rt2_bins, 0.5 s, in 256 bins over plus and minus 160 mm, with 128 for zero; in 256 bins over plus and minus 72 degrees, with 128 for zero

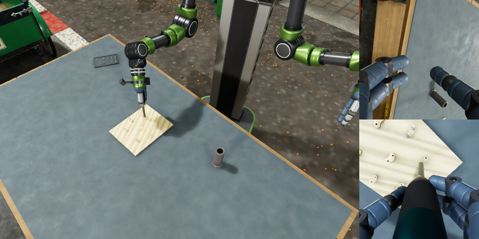R 551 -260 134, 2 2 -100, -87 -50 -3, 20, tips 0 -20 145, 12 19 146, -12 17 146. L 400 542 257, 54 -8 -84, 82 -15 55, 26, tips 0 22 146, 12 -21 147, -12 -21 147. Base. Camera 1194 251 992, -56 -28 -78, -44 90 0

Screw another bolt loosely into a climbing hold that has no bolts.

0 129 127 128 128 128 128 244 128 128 128 128 128 128 128 128 128 128 128 128 128 128 128 203 128 128 128 128 128 128 128 128 128 128 128 128
